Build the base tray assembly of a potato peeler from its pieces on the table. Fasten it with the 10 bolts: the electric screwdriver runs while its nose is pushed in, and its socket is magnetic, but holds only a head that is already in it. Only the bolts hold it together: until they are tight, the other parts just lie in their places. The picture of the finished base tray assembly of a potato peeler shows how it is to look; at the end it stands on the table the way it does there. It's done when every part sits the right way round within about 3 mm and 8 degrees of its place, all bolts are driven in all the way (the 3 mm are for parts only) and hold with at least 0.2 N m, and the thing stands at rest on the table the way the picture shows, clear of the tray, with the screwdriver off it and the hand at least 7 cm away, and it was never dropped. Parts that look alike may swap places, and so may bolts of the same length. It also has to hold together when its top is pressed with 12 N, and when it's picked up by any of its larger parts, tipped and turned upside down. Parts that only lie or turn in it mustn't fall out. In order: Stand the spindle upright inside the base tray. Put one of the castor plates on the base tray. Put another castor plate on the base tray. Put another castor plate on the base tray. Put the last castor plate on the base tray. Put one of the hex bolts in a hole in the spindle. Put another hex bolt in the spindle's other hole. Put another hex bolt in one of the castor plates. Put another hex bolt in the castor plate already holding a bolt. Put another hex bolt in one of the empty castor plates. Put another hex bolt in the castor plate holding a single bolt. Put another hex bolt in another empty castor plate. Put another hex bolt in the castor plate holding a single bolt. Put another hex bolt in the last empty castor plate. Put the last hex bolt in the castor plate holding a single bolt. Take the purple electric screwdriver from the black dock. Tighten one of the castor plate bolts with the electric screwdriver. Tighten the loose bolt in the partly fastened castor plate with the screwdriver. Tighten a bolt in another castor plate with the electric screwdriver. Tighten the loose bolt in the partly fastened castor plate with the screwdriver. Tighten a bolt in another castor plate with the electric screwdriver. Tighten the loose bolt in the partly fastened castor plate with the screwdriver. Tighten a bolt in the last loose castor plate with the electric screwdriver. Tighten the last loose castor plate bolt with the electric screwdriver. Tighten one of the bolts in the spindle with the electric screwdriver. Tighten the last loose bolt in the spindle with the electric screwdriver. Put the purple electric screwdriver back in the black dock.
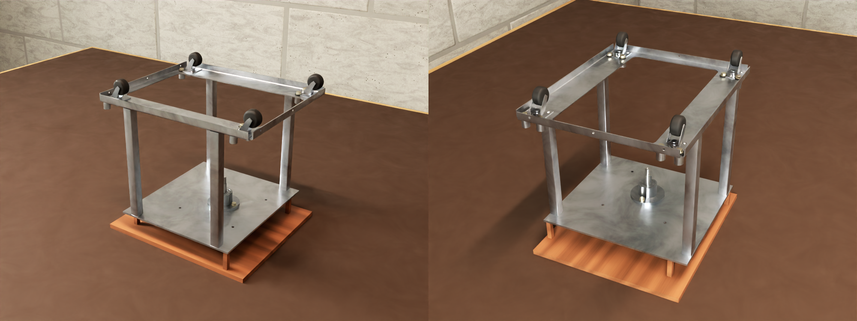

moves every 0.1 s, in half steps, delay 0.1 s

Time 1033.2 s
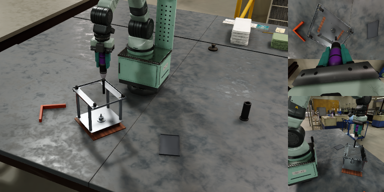C532 R461672586500600500598500481033e487580655

R496594501
R498588501
R500572500
R500550500
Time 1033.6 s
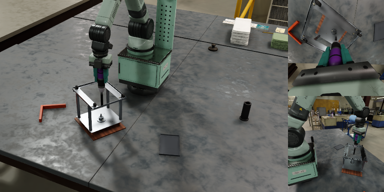C532 R458693586500600500598500481033e483585647

R501532502
R501512502
R500502500
hold
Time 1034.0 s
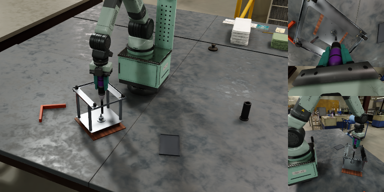C532 R458701586500600500598500481033e481587643

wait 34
R500500500
R502504503
R505508504
R504510502
